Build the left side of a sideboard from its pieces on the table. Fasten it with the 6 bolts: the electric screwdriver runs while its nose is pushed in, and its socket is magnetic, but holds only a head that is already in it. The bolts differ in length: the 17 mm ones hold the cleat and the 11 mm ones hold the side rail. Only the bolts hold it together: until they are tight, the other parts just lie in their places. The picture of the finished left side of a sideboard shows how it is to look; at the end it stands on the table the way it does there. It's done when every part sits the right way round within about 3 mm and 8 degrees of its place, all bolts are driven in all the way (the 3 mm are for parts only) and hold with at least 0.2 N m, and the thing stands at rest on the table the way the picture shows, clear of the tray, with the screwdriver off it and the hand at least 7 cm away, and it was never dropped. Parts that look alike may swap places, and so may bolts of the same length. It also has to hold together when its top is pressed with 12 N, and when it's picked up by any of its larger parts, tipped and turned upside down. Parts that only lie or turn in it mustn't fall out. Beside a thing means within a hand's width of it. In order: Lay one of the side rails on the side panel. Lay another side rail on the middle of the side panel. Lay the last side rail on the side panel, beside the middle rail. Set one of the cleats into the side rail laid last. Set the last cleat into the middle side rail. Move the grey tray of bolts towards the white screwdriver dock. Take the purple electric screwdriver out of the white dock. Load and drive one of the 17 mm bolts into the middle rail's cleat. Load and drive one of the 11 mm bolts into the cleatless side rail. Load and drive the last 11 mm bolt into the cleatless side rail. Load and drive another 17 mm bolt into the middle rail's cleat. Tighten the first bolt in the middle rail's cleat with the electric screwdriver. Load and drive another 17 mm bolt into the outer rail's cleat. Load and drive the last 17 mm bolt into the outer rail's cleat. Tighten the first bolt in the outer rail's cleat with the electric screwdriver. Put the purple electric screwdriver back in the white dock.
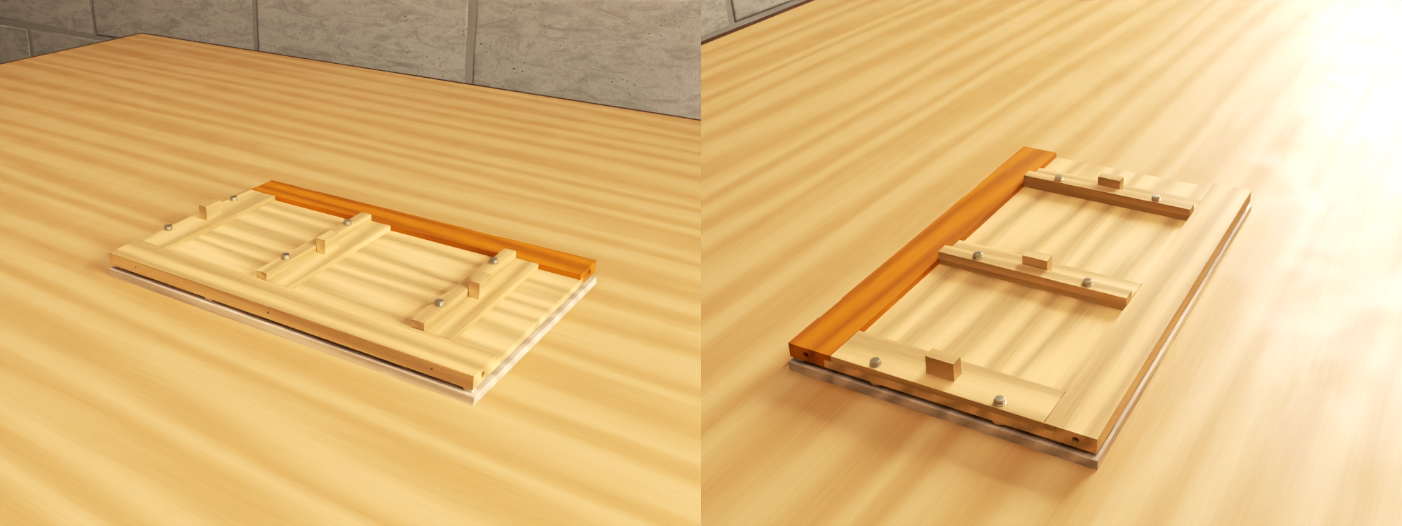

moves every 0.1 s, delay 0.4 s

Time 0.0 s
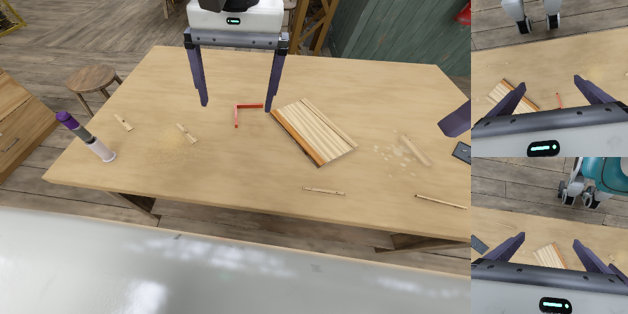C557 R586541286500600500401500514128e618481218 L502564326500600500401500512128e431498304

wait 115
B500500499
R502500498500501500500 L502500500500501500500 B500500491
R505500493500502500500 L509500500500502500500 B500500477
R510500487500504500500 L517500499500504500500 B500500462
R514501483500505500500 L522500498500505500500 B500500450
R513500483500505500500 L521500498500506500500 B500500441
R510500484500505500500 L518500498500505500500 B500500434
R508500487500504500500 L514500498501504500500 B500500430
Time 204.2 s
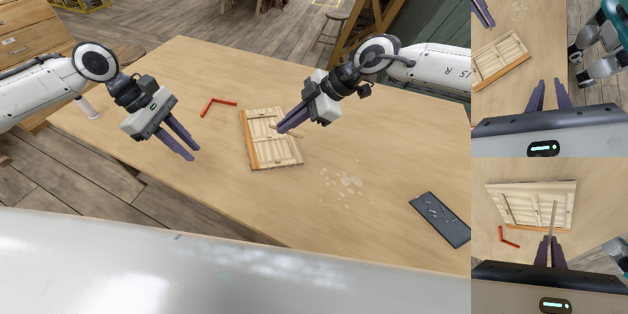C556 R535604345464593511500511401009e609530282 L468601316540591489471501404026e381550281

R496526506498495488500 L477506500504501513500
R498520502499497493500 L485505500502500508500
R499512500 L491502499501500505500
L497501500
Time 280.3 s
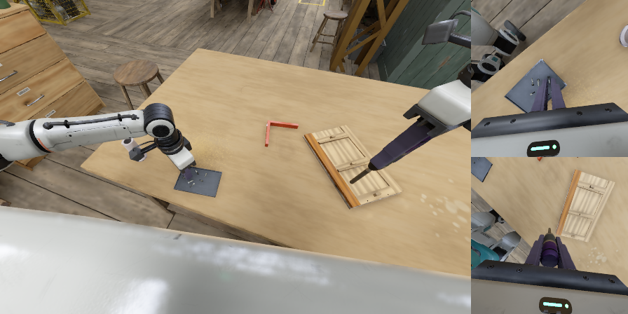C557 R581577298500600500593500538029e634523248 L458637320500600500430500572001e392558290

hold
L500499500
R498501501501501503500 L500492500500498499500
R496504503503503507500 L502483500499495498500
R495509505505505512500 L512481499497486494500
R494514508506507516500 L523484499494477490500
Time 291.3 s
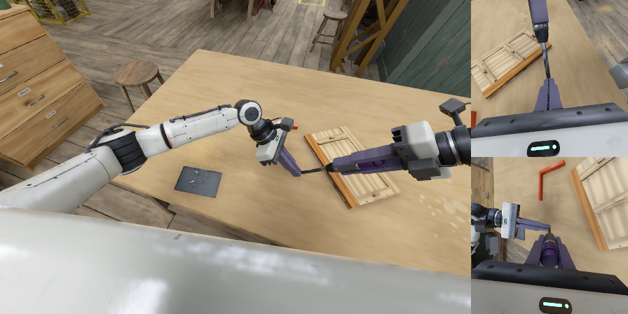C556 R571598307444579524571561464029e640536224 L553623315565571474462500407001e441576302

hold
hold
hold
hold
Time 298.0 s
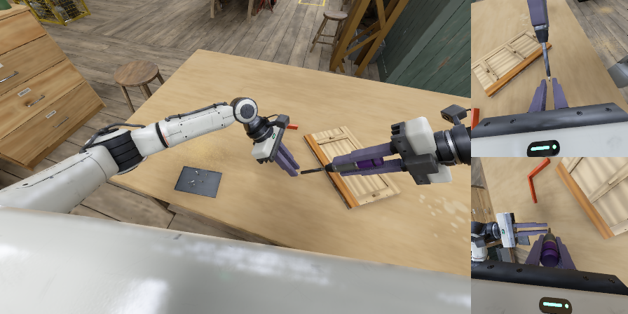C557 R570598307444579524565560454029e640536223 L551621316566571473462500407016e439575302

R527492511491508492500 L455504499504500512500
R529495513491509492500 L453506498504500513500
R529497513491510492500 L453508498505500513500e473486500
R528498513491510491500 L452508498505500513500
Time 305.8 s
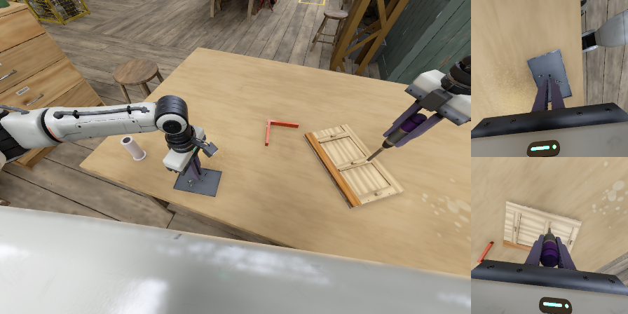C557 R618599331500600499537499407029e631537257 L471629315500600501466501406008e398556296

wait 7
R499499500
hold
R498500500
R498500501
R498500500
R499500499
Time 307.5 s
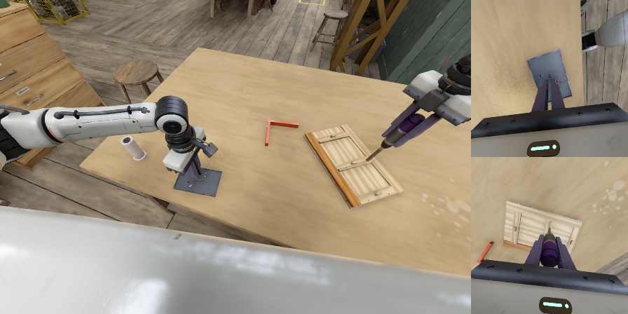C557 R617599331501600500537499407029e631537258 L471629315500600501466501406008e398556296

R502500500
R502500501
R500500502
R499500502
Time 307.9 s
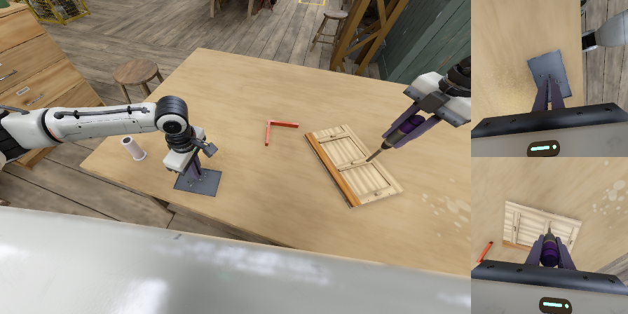C557 R618600330500600500537500407029e631537257 L471629315500600501466501406008e398556296

R499500501
R498500501
R498500500
R498500499
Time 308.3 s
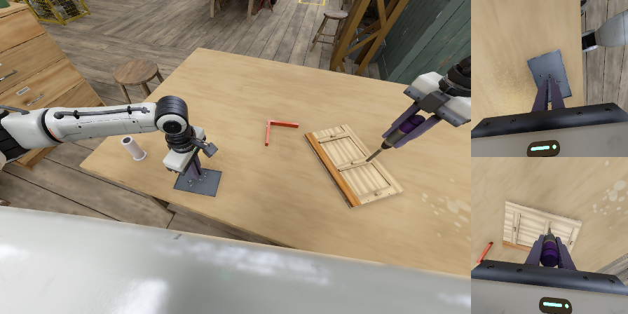C557 R618600331500600499537499407029e631538258 L471629315500600501466501406008e398556296

R499500499
R500501499
R501501499
R500501499
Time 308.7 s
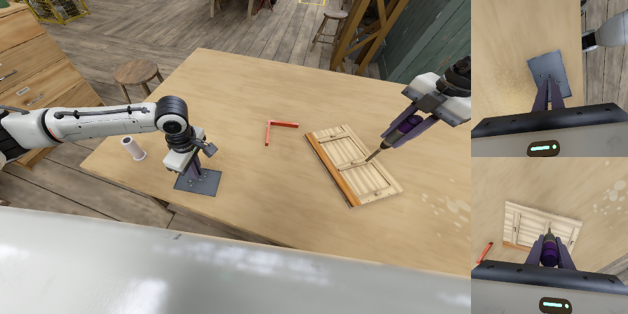C557 R617601331501600499537499407029e631538258 L471629315500600501466501406008e398556296

hold
hold
R500501500
hold
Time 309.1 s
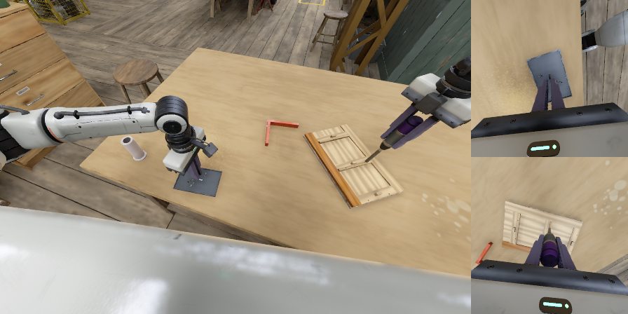C557 R618601331500600500537500407029e631538257 L471629315500600501466501406008e398556296

hold
hold
Re498521501
hold
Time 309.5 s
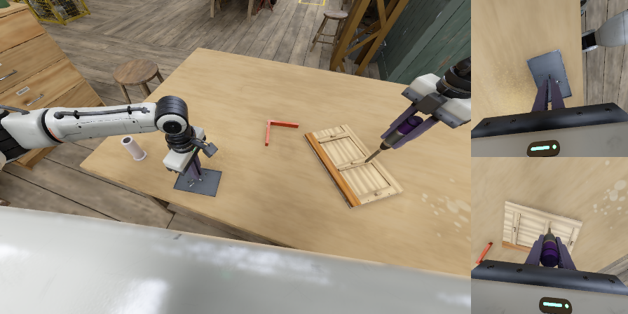C556 R618601331500600500537499407029e631538258 L471629315500600501466501406008e398556296

R500504499
R500505499
hold
R500505500
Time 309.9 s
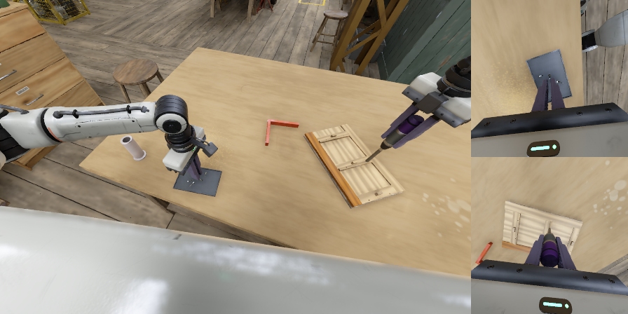C557 R618600331501600500537499407029e630542258 L471628315500600501466501406008e398556296

R500506500
R500506499
R500506499
R500507499
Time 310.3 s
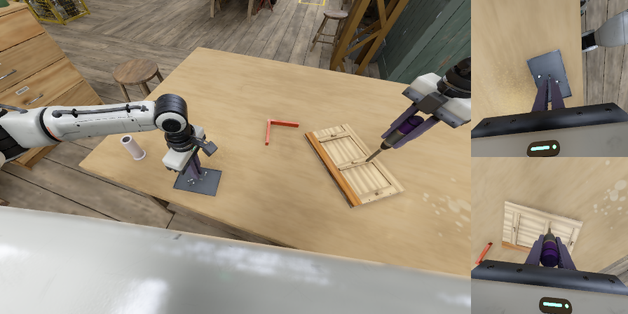C556 R618601331501600500537500407029e630542258 L471628315500600501466501406008e398556296

hold
R500507498
R501507499
R501508499
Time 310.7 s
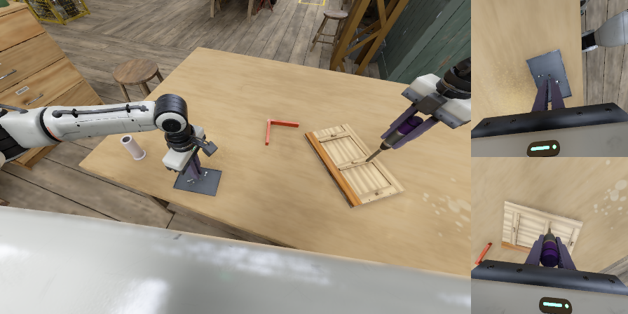C556 R618601331501600500537500407029e631542258 L471628315500600501466501406008e398556296

R501508500
hold
R500508501
hold
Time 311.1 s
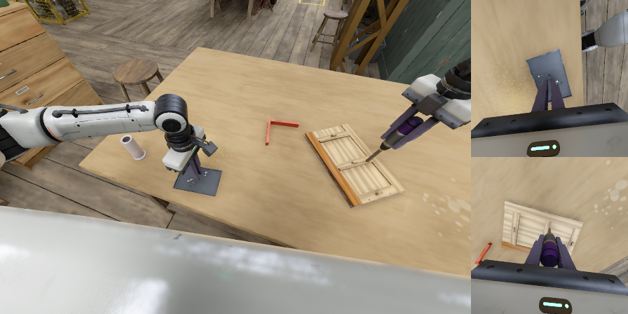C556 R618601331500600500537500407029e631542258 L471628315500600501466501406008e398556296

R499507501
R499507500
R499508499
hold
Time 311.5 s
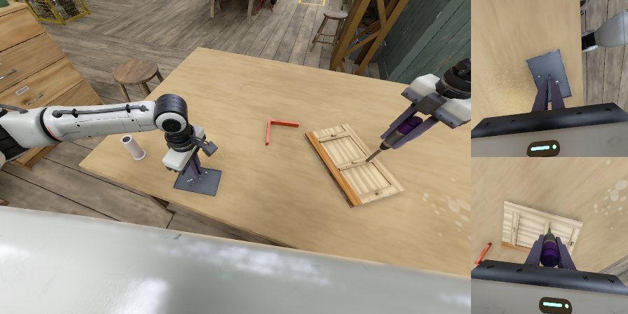C556 R618601331501600499538499407029e630543258 L471628315500600501466501406008e398556296

R499507498
hold
R500508499
hold
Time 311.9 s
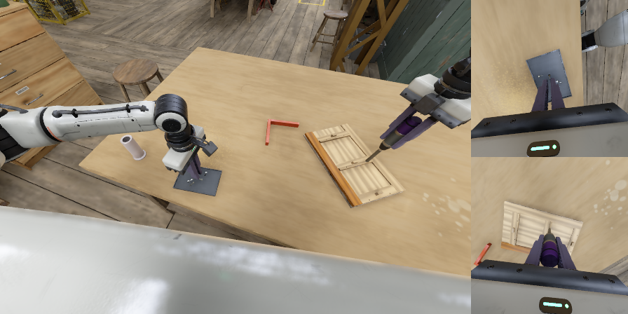C556 R618601331501600500537499407029e630543258 L471628315500600501466501406008e398556296

R500508500
hold
hold
hold
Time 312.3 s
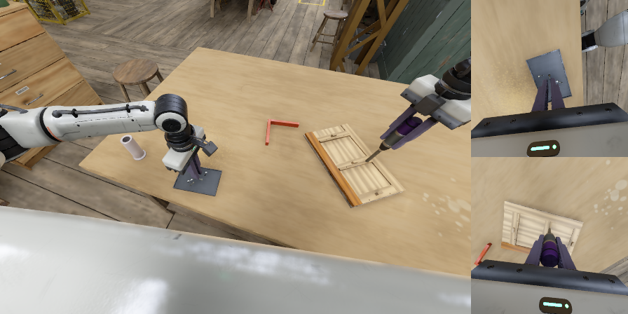C556 R618601331501600500537500407029e631543258 L471628315500600501466501406008e398556296

hold
hold
hold
R500508499
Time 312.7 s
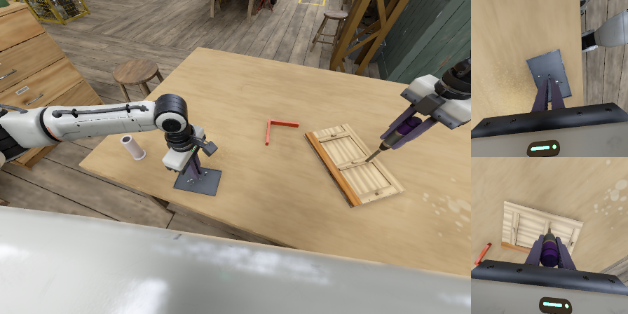C556 R618602331501600500537500407029e630543258 L471628315500600501466501406008e398556296

hold
hold
R500508500
hold
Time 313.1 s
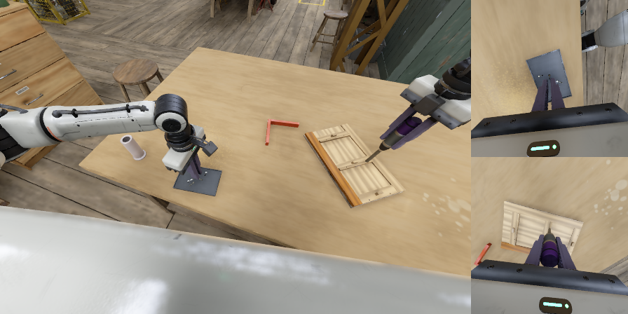C556 R618602331501600500537500407029e630543258 L471628315500600501466501406008e398556296

hold
R500508499
hold
hold
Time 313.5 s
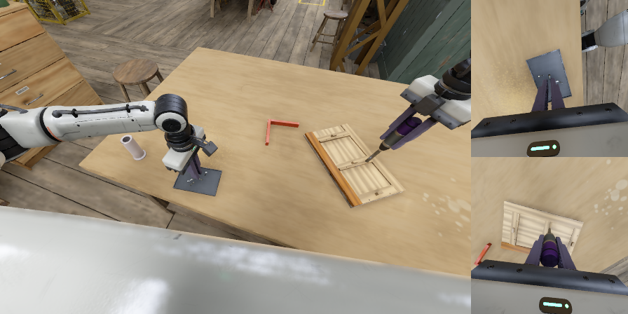C556 R618602331501600500537499407029e630543258 L471628315500600501466501406008e398556296

hold
R500508500
hold
hold
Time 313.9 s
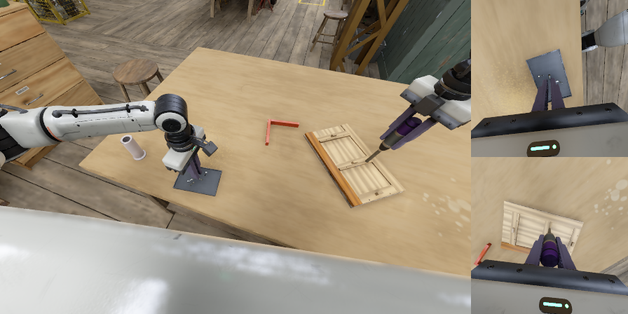C556 R618602331501600500537500407029e631543258 L471628315500600501466501406008e398556296

R500508499
hold
hold
hold
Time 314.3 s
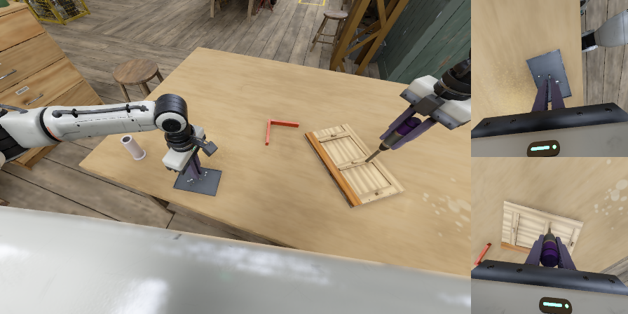C556 R618602331501600500537499407029e630543258 L471628315500600501466501406008e398556296

R500508500
hold
hold
R500508499
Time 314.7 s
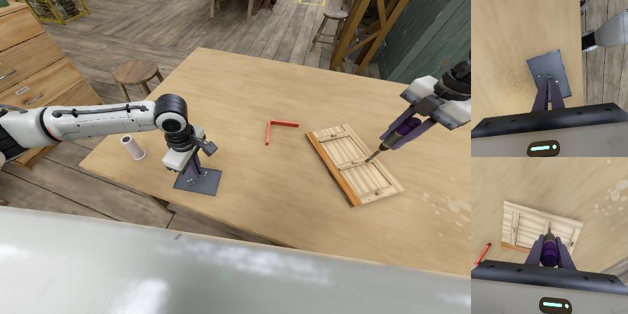C556 R618602331501600500537500407029e631543258 L471628315500600501466501406008e398556296

hold
hold
R500508500
hold
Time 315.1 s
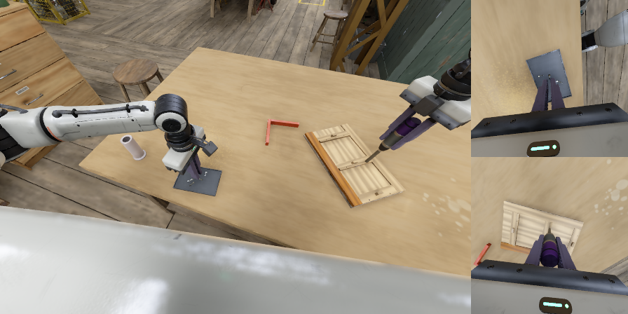C556 R618602331501600500537500407029e630543258 L471628315500600501466501406008e398556296

hold
R500508499
hold
hold
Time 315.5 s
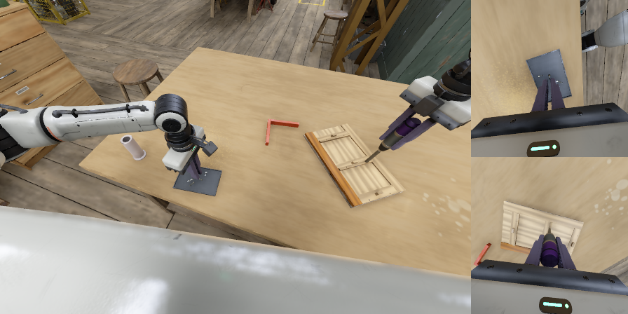C556 R618602331501600500537499407029e630543258 L471628315500600501466501406008e398556296

R500508500
hold
hold
R500508499
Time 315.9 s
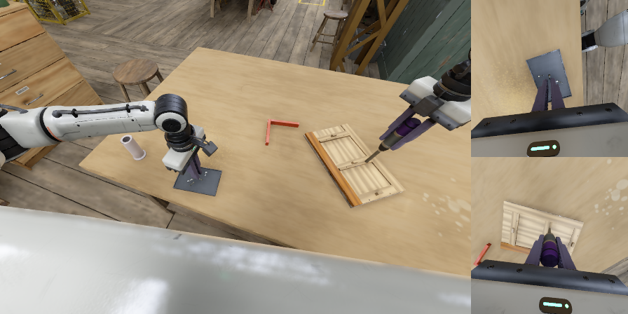C556 R618602331501600500537500407029e631543258 L471628315500600501466501406008e398556296

hold
hold
hold
hold
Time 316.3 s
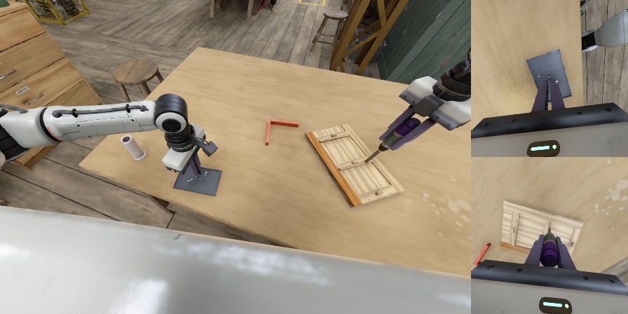C556 R618603331501600500537500407029e630543258 L471628315500600501466501406008e398556296

R499508500
hold
hold
hold
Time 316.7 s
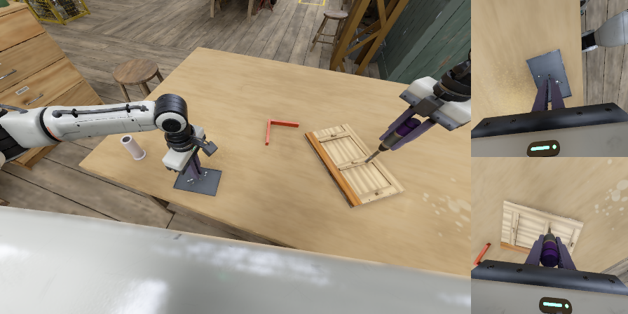C556 R618603331501600500538500408029e631543258 L471628315500600501466501406008e398556296

R500508499
hold
hold
hold
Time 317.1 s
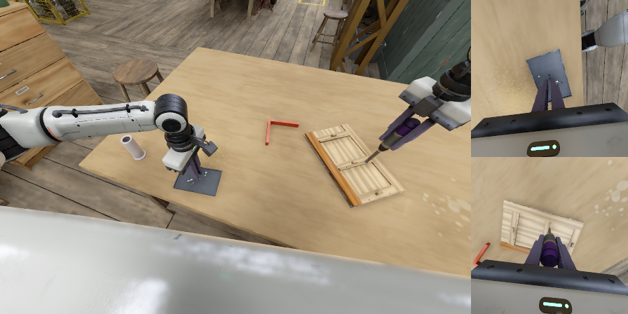C556 R618603331501600500538499408029e630543258 L471628315500600501466501406008e398556296

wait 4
Re493531502
hold
R500507500
R500505500
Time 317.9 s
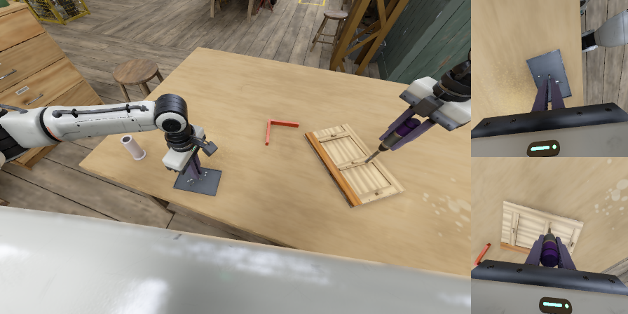C556 R618603331501600500537500407029e631543258 L471628315500600501466501406008e398556296

R500502500
R500500499500500502500
R504500499501500506500
R509501499501500511500
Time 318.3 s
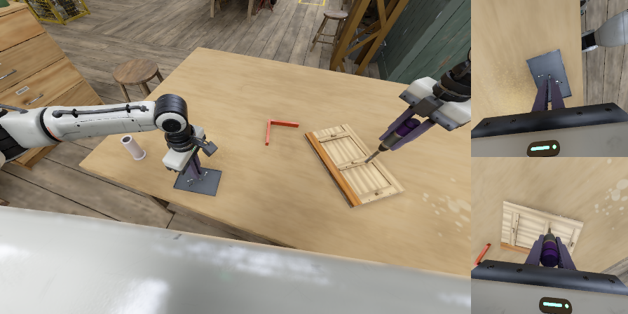C556 R618603331501600500537500407029e629550259 L471628315500600501466501406008e398556296

R514503498501500516500
R517506498502500517500
R516506497502500517500
R514506497502500516500
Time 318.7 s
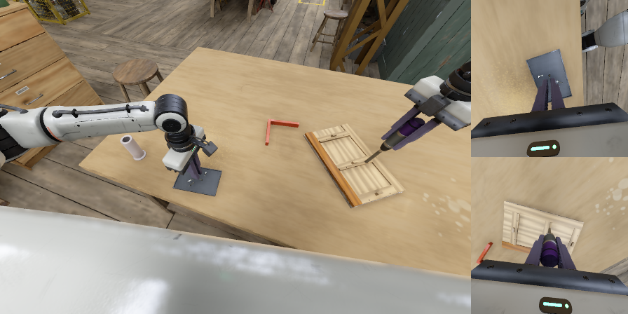C556 R620602330492600501537504407029e630550257 L471628315500600501466501406008e398556296

R510505498502500513500
R504502499500500507500
R500499500
R498497500499499501500
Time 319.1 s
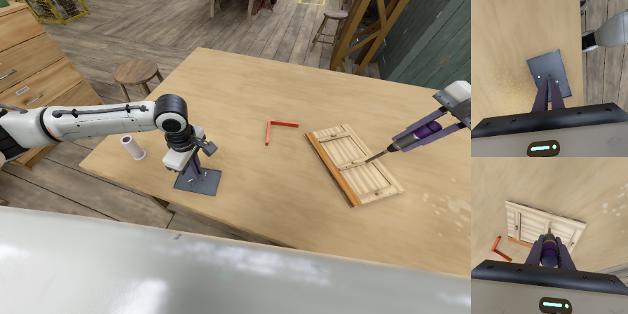C556 R628603329466594505534517408029e630550255 L471628315500600501466501406008e398556296

R499494500
R499491499
R499490500
R500491500
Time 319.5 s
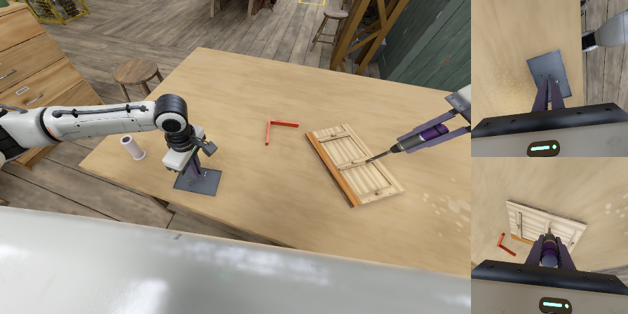C557 R629603329461592505533519408029e630550256 L471628315500600501466501406008e398556296

R501494501
hold
R500499500
hold
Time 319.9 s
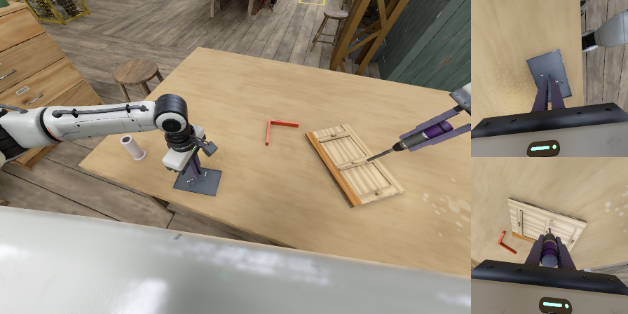C557 R629600329460591504534519408029e629549257 L471628315500600501466501406008e398556296

hold
R500499500
hold
hold
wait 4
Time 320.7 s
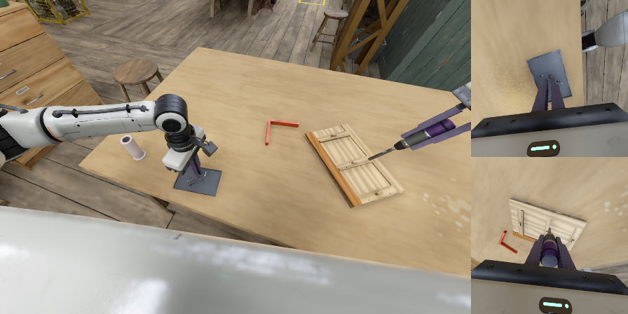C557 R629599329460591504534519408029e629549257 L471628315500600501466501406008e398556296

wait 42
L500501501500505500500
L499504501500514500500
L499505501500520500500
L500506501500520500500
L500506500500519500500
L499506500500518500500
L499506500500512500500
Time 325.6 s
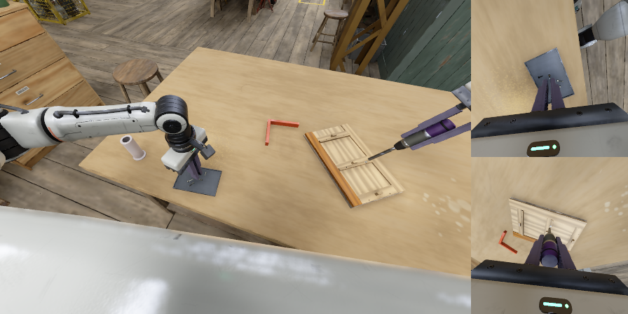C557 R629599329460591504534519408029e629549257 L470629315500600501449501414008e398556296

L499505500
L500505500
L500505500
L500504499
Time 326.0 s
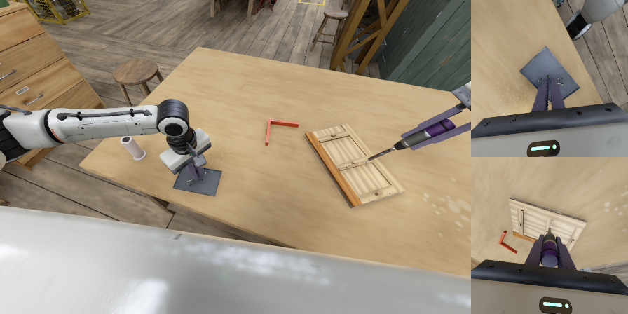C557 R629599329460591504534519408029e629549257 L470632315500600500429501429008e398556296

hold
L499501500
L499501501
L500502501
